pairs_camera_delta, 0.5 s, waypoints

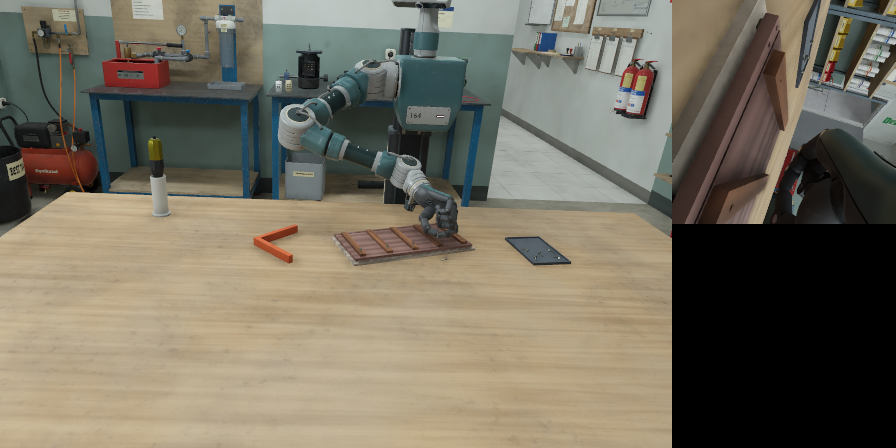R 246 30 1220, -21 75 -63, 97 12 -19, 0, tips 18 39 106, 19 52 108, 7 43 71, -10 41 64, -21 39 57. Base. Camera 527, 4 -92 -38

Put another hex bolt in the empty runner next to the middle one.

position x=+2 y=+7 z=+3 grip=+1 thumb thumb_x=+0 thumb_y=+1 thumb_z=+0 index index_x=+0 index_y=-2 index_z=-1 middle middle_x=+0 middle_y=+0 middle_z=-1 ring ring_x=+0 ring_y=+0 ring_z=+0 little little_x=+0 little_y=+0 little_z=+0
